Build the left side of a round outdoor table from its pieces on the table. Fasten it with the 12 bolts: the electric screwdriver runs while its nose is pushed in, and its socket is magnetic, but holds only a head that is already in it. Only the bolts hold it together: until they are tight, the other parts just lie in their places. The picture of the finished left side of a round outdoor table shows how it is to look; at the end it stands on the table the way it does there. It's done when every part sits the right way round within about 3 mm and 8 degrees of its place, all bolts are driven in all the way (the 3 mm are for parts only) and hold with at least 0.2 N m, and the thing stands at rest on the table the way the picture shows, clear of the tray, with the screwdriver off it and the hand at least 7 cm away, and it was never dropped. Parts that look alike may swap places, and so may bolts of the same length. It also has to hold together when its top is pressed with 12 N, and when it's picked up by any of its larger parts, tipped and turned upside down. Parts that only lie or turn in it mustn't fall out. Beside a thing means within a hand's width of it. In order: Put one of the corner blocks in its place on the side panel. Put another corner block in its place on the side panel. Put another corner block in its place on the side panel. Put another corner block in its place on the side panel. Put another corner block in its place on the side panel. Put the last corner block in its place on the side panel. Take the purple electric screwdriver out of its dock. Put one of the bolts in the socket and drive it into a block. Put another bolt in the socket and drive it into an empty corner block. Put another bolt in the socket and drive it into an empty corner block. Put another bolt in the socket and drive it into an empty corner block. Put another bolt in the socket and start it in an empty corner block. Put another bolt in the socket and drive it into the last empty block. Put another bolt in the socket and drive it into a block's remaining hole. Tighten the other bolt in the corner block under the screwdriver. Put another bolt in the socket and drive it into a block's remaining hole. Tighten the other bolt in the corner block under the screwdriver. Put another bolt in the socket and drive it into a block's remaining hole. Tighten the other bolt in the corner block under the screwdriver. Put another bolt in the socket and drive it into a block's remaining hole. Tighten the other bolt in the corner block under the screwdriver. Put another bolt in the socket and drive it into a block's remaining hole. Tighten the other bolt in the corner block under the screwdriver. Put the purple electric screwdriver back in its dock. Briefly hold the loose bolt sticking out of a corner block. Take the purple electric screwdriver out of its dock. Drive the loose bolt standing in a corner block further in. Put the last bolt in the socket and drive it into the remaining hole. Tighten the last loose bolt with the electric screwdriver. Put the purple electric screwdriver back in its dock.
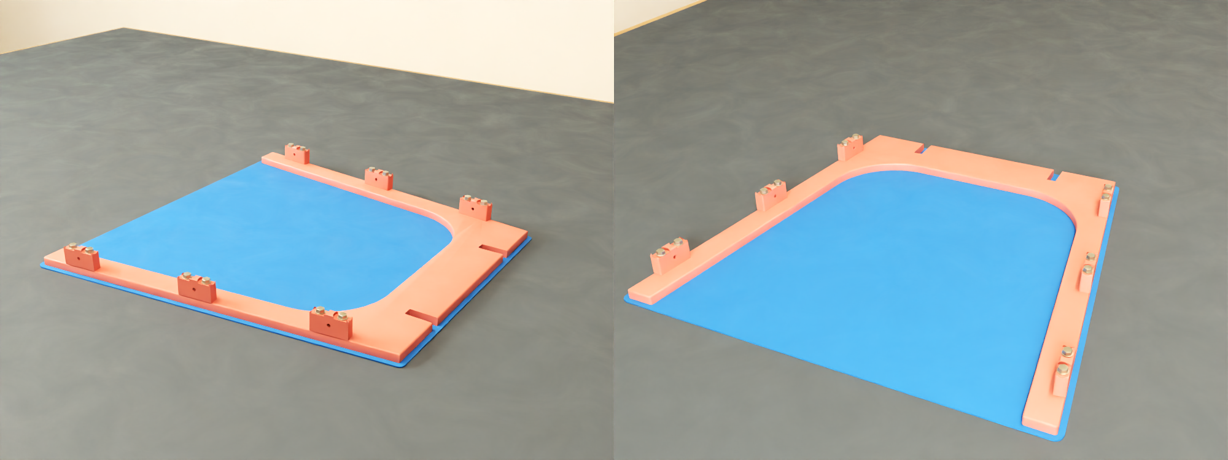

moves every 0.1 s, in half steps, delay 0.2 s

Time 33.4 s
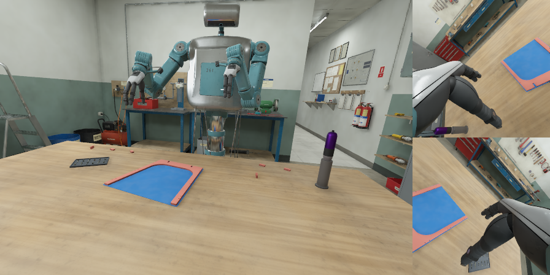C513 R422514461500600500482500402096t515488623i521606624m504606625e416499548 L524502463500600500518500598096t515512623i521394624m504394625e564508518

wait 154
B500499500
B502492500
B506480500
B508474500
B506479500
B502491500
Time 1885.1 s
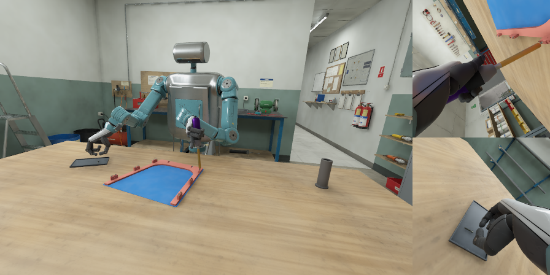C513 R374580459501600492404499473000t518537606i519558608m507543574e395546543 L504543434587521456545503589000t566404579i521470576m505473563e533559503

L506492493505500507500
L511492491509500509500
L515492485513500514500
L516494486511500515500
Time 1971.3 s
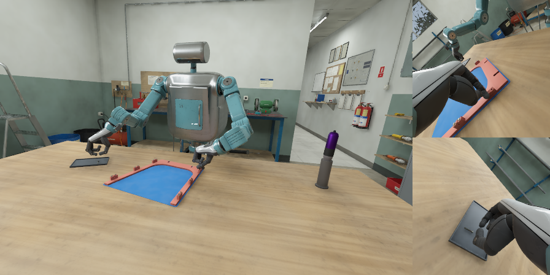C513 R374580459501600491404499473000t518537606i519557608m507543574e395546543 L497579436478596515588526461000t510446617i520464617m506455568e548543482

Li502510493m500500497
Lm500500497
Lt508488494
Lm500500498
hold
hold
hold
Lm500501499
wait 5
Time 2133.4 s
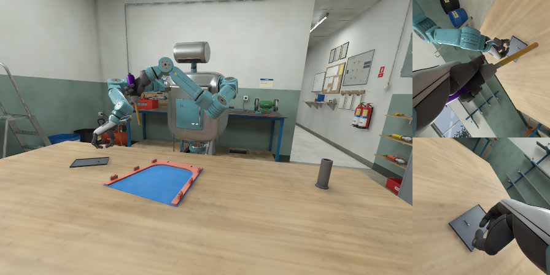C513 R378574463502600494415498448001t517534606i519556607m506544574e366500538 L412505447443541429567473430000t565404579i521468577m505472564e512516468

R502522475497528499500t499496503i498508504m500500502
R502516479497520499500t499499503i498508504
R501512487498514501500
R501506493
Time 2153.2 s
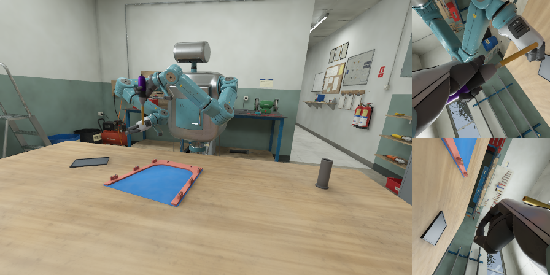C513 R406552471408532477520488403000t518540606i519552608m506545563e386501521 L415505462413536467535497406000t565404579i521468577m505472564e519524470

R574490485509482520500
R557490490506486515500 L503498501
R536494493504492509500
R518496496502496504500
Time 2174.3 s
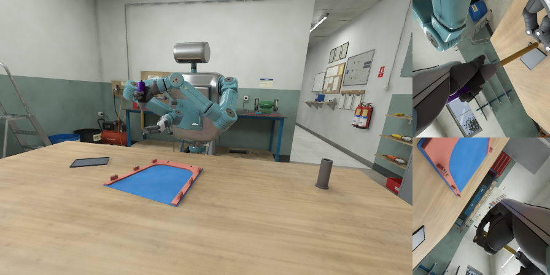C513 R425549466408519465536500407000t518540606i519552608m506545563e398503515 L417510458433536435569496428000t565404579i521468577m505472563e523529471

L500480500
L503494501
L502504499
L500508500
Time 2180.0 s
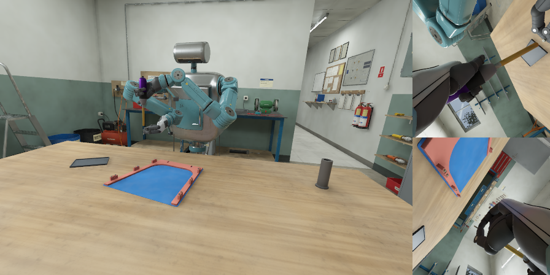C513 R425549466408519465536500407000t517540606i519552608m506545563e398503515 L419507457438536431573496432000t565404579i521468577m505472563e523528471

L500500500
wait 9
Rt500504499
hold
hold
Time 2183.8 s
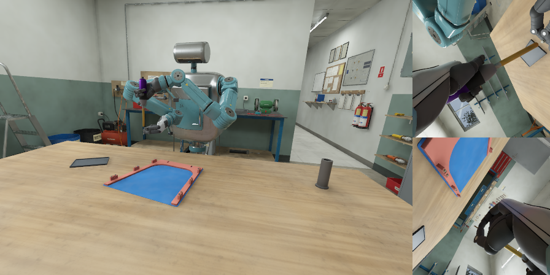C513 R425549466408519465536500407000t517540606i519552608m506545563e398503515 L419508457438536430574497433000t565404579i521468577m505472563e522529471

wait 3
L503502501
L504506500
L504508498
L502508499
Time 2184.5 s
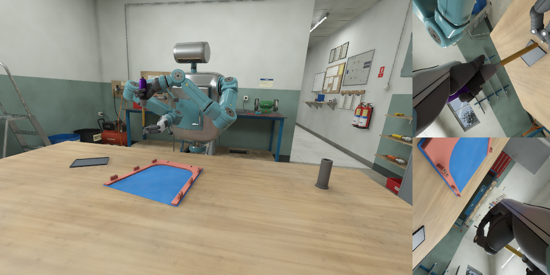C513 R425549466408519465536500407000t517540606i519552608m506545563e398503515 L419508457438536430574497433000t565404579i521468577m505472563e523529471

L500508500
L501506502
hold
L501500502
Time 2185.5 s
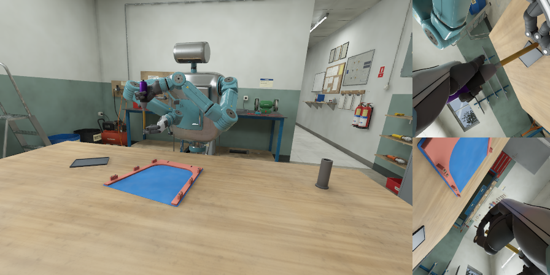C513 R425549466408519465536500407000t517540606i519552608m506545563e398503515 L419511457438536430574497433000t565404579i521468577m505472563e524530472

L500502500
L498502501
hold
hold
hold
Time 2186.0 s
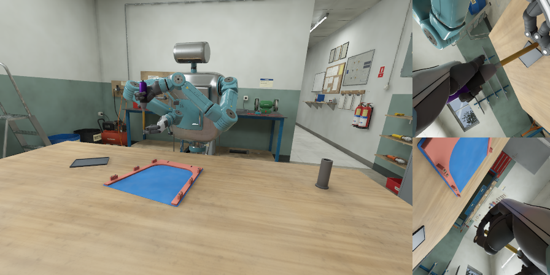C513 R425549466408519465536500407000t517540606i519552608m506545563e398503515 L419511457438536430574497433000t565404579i521468577m505472563e524531472

L501500502
hold
L498500501
L498500501
L498500501
L500502500
hold
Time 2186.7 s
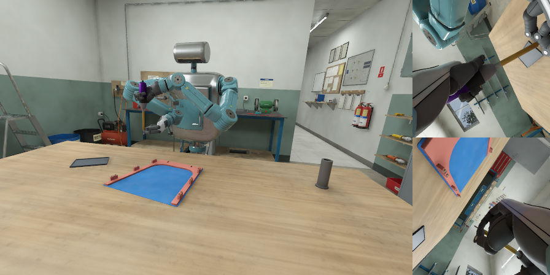C513 R425549466408519465536500407000t517540606i519552608m506545563e398503515 L419512457438536430574497433000t565404579i521468577m505472563e524531472

hold
L500500500
hold
hold
hold
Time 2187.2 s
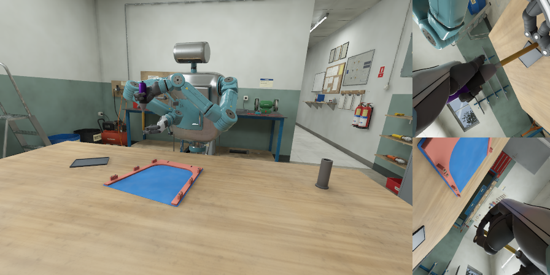C513 R425549466408519465536500407000t518540606i519552608m506545563e398503515 L418512457438537430574497433000t565404579i521468577m505472563e524531472

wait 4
L498498501
L498496501
hold
L500496500
hold
hold
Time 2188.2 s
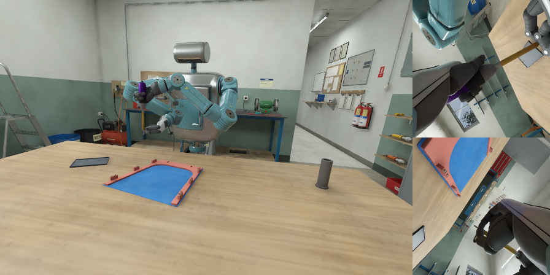C513 R425549466408519465536500407000t518540606i519552608m506545563e398503515 L418512457438537430574497433000t565404579i521468577m505472563e523531472

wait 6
L502500499499494498500
L504502498499488498500
L503502497500486500500
L503502497502486499500
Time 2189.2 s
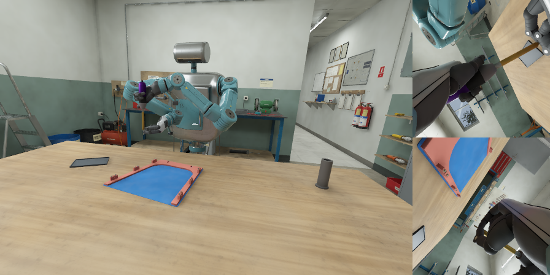C513 R425549466408519465536500407000t518540606i519552608m506545563e398503515 L418512457440536428576496435000t565404579i521468577m505472563e523531473

L505500498502486499500
L504500500500488500500
L501500502500502500500
L495500504500516500500
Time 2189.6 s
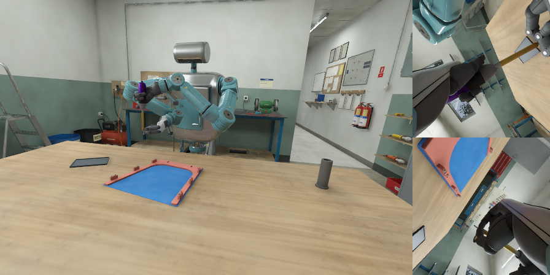C513 R425549466408519465536500407000t518540606i519552608m506545563e398503515 L420512456448536423582496443000t565404579i521468577m505472563e521533474

L493500503500522500500
L493500503502522499500
L496500502502518499500
L500500500500512500500
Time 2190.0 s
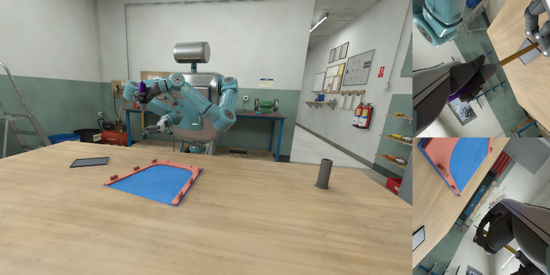C513 R425549466408519465536500407000t518540606i519552608m506545563e398503515 L418512457440536429575496434000t565404579i521468577m505472563e523530472

L502500499500500500500
L502500499500492500500
L501498502500492500500
hold
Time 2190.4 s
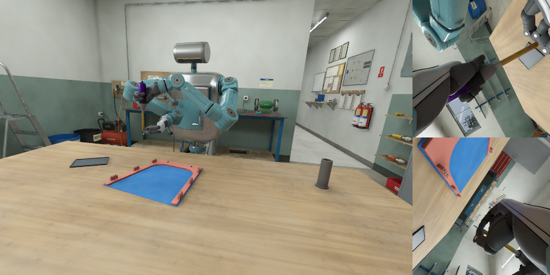C513 R425549466408519465536500407000t518540606i519552608m506545563e398503515 L418512457437537432572496431000t565404579i521468577m505472563e524530472

hold
L500498500
Rt499504499
hold
Rt499505498
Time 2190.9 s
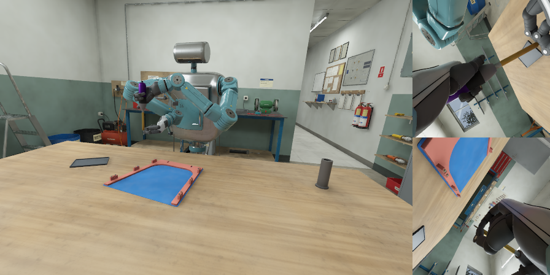C513 R425549466408519465536500407000t518540606i519552608m506545563e398503515 L418512457438536430574496433000t565404579i521468577m505472563e524530472

hold
hold
hold
hold
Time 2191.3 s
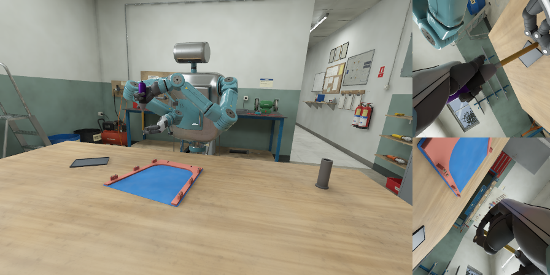C513 R425549466408519465536500407000t518540606i519552608m506545563e398503515 L418512457438536430574496433000t565404579i521468577m505472563e524530472

hold
L502498499502498499500
L502498499502492499500
L501498502500498500500
L495500504500518500500
L495500504502530499500
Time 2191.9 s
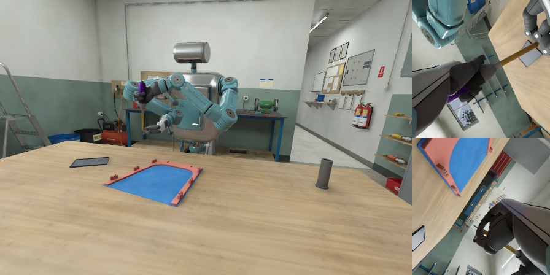C513 R425549466408519465536500407000t518540606i519552608m506545563e398503515 L418512457440537429576496435000t565404579i521468577m505472563e523531472

L497500503502528499500
L500500504
L501500502500492500500
L502500499500476500500
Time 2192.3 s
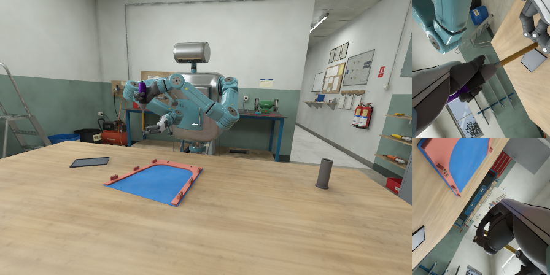C513 R425549466408519465536500407000t518540606i519552608m506545563e398503515 L417512458429537440563497423000t565404579i521468577m505472563e526528470

L503500497500470500500
L506498493502468499500
L508498492502466499500
L510498493500466500500e473520518
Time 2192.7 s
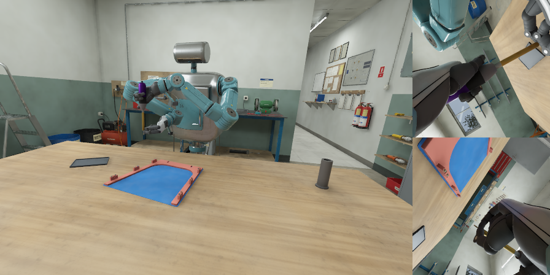C513 R425549466408519465536500407000t518540606i519552608m506545563e398503515 L418512457439537429575496434000t565405579i521468577m505472563e523530472

L511498495500470500500e478514514
L508498499500482500500e492500501
L501498502500500500500
L497498503500512500500
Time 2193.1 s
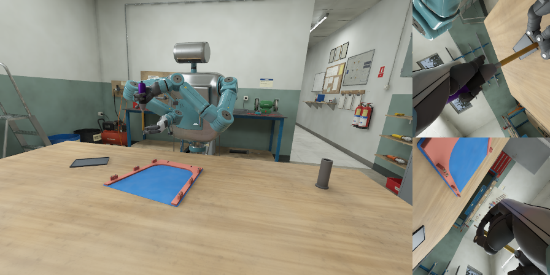C513 R425549466408519465536500407000t517540606i519553608m506545563e398503515 L421512455457537418588496452000t565405579i521468577m505472563e519533474

L495498504500516500500
L497498503502512499500
L498496501
L500496500
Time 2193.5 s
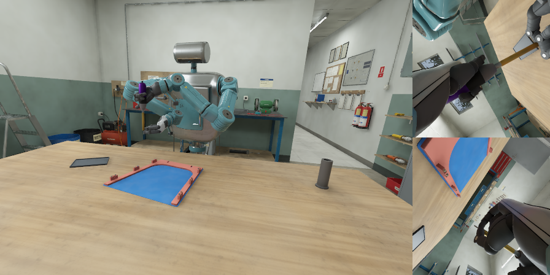C513 R425549466408519465536500407000t517540606i519553608m506545563e398503515 L420512456451536421584496446000t565405579i521468577m505472563e522531473

hold
L500496500
L500496500
hold
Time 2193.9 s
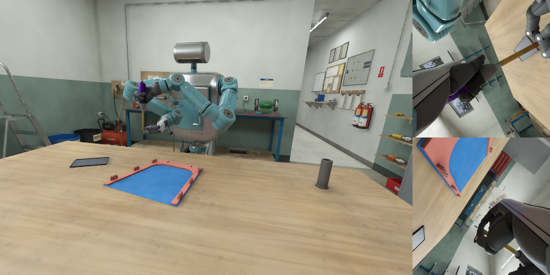C513 R425549466408519465536500407000t517540606i519553608m506545563e398503515 L420512456450537422583496445000t565405579i521468577m505472563e522531473

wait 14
Rt502504498
hold
Ri501494496
hold
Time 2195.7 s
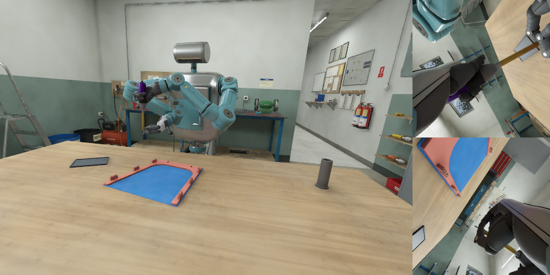C513 R425549466408519465536500407000t517540606i519553608m506545563e398503515 L420512456450536422583496445000t565405579i521468577m505472563e522531473

hold
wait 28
Rt500504498
Rt500502499i500497498
Rt500499500i500501500
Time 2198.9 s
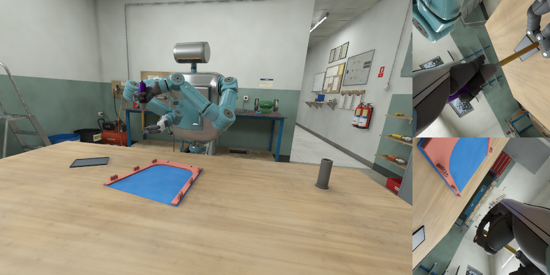C513 R425549466408519465536500407000t518540606i519553608m506545563e398503515 L420512456450537422583496445000t565405579i521468577m505472563e521531473

hold
Rt500498500i500502500
Rt500497500i499503500
Rt500493501i499508500m500500502
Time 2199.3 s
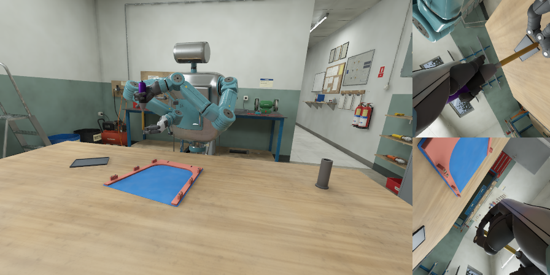C513 R425549466408519465536500407000t518539606i519554608m506545563e398503515 L420512456450537422583496445000t565405579i521468577m505472563e521531473

Rt500494500m500499504
Rt500496500m500499509
Rm500499508
Rm500500506
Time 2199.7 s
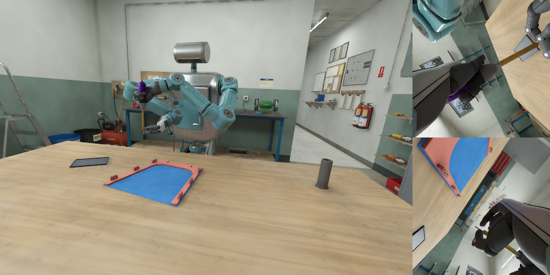C513 R425549466408519465536500407005t517533606i518561608m506544568e398503515 L420512456450537422583496445000t565405579i521468577m505472563e521531473

R500500500
hold
R500502500m500500501
hold
R503500501
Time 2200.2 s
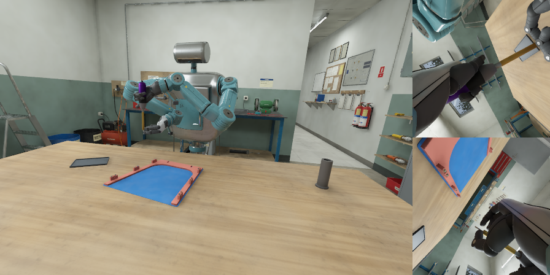C513 R425549466408519465536500407005t517532606i518562608m506543573e398503515 L420512456450537422583496445000t565405579i521468577m505472563e521531473

R507500501
R516500506 L500496500
R525498511 L500494500
R534496513e546466480 L502488499
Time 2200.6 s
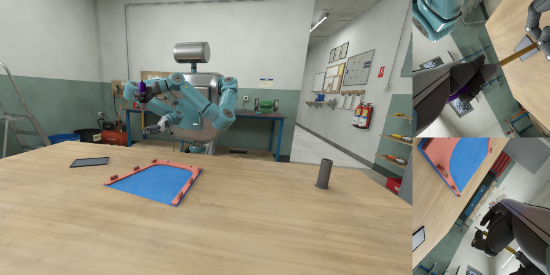C513 R426549466408519465536500407005t517532606i518562608m506543574e399504515 L420512456450537422583496445000t565405579i521468577m505472563e521531472

R536496512e567438473 L504480500
R530494513e562446481 L518482496
R523496512e546464491 L533488490500498500500
R514498507 L551504482500496500500
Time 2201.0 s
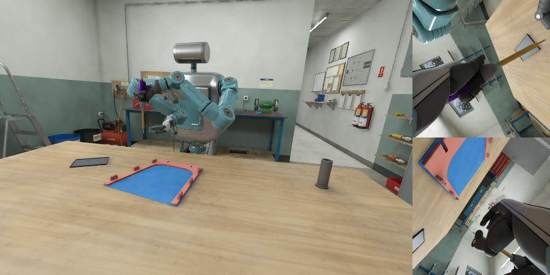C513 R433549469408519464536500407005t517532606i518562608m506543574e410495511 L420509456450537422583496445000t565405579i521468577m505472563e522529471

L568518476502494499500
L582532472502494499500
L588540472500494500500
R501498502 L590544471500494500500
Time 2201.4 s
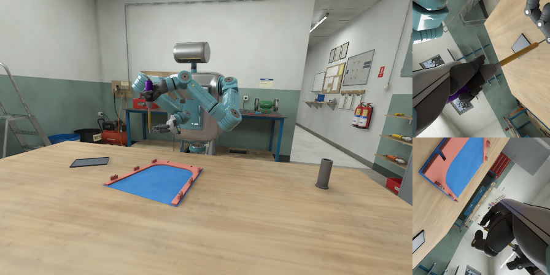C513 R435548470408519465536500407005t517532606i518562608m506543574e414493510 L433511451452537420585497447000t565405579i521468577m505472563e536532472

L590542471501494497500
R500500500 L590540471501494497500
L590540471502494499500
L590542471502494499500
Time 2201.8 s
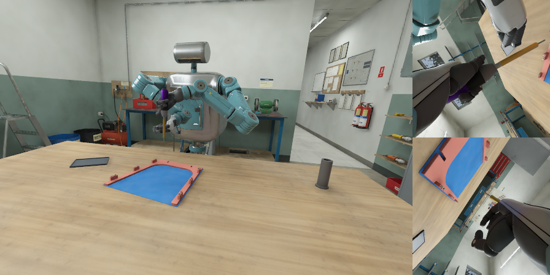C513 R435548470408519465536500407005t517532606i518562608m506543574e414493510 L452520445456536418587496451000t565405579i521468577m505472563e559533478

L590544471502494499500
L583540474499494498500
L571532477499494498500
L552522484
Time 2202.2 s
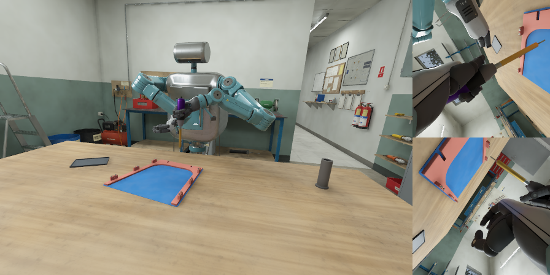C513 R435548470408519465536500407005t517532606i518562608m506543574e414493510 L472529439459537416589496455000t565405579i521468577m505472563e580527488

L533516490502496499500
L517508495
hold
hold
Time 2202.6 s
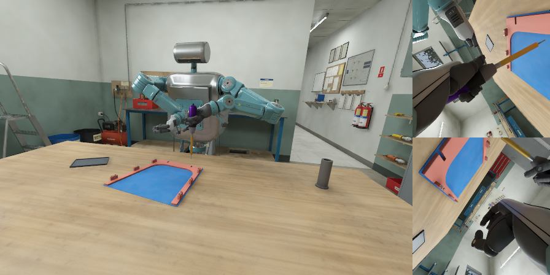C513 R435548470408519465536500407005t517532606i518562608m506543574e414493510 L482534436462536415590496457000t565405579i521468577m505472563e587522492

hold
hold
hold
hold
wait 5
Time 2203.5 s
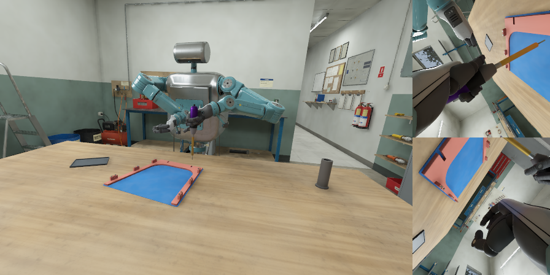C513 R435548470408519465536500407005t517532606i518562608m506543574e414493510 L482534435462536415591496458000t565405579i521468577m505472563e588522492

hold
hold
hold
hold
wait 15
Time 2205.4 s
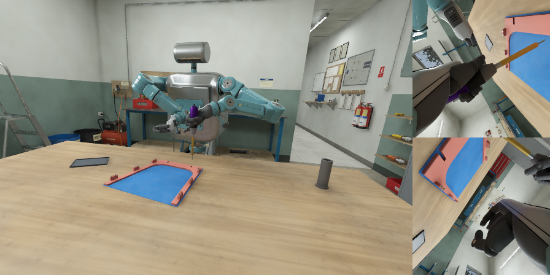C513 R435548470408519465536500407005t517532606i518562608m506543574e414493510 L482534435462536415591496458000t565405579i521468577m505472563e587522492

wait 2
L507502497
L514506492
L524510485
L534514478
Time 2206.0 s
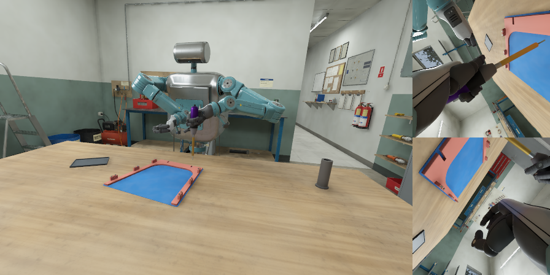C513 R435548470408519465536500407005t517532606i518562608m506543574e414493510 L484535435462536415590496458000t565405579i521468577m505472563e589520492

L533516476
L529518481
L517514488
L507510495501500497500
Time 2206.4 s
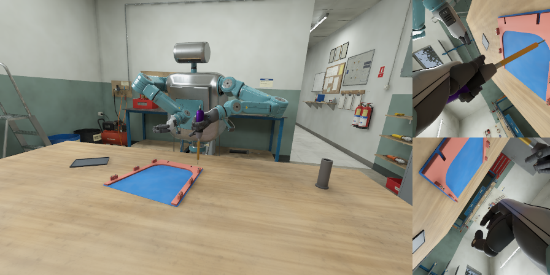C513 R435548470408519465536500407005t517532606i518562608m506543574e414493510 L490539430462536415591496458000t565405579i521468577m505472563e593514493

L502504499
hold
hold
hold
hold
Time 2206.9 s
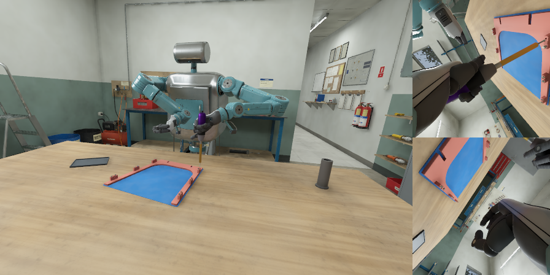C513 R435548470408519465536500407005t517532606i518562608m506543574e414493510 L491540429462537415590495458000t565405579i521468577m505472563e593513493

hold
hold
hold
hold
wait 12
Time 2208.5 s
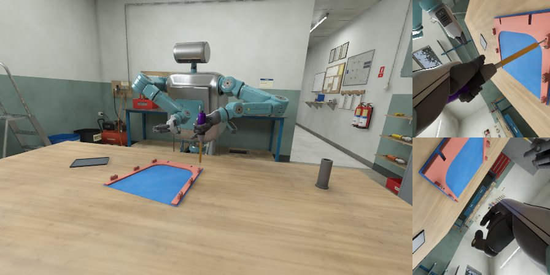C513 R435548470408519465536500407005t517532606i518562608m506543574e414493510 L491540429462537415590495458000t565405579i521468577m505472563e593513493

hold
hold
hold
hold
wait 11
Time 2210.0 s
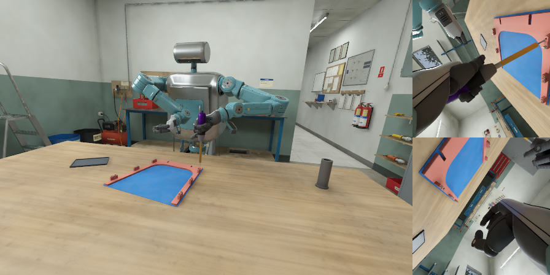C513 R435548470408519465536500407005t517532606i518562608m506543574e414493510 L491540429462537415590495458000t565405579i521468577m505472563e593513493

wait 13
L498502501
hold
L499504503
L499504503
